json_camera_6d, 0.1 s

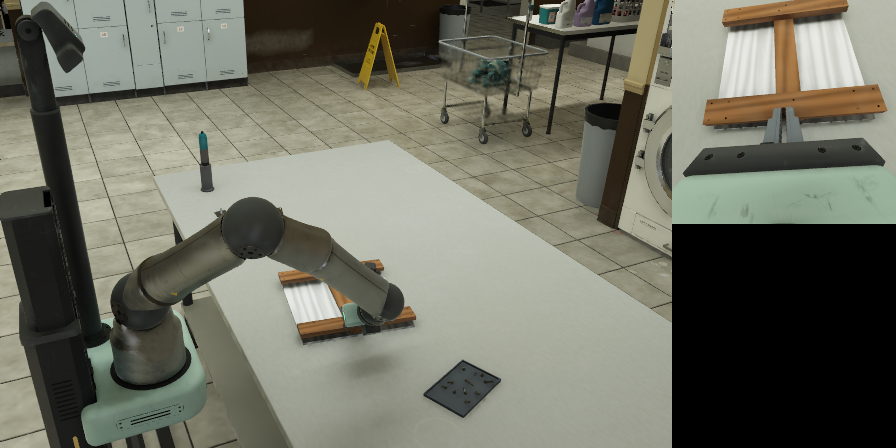R 49 222 1495, -22 30 93, 96 -10 26, 6. Base. Camera 919, 0 -89 -45
{"arm": {"position": [0.049, 0.222, 1.495], "rotation": [-0.169, -0.948, 0.271, 0.962, -0.098, 0.255], "gripper": 0.006}, "base": [0.000, 0.000, 0.000]}

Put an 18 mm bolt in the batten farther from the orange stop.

{"arm": {"position": [0.049, 0.222, 1.495], "rotation": [-0.188, -0.906, 0.379, 0.963, -0.093, 0.255], "gripper": 0.000}, "base": [0.000, 0.000, 0.000]}
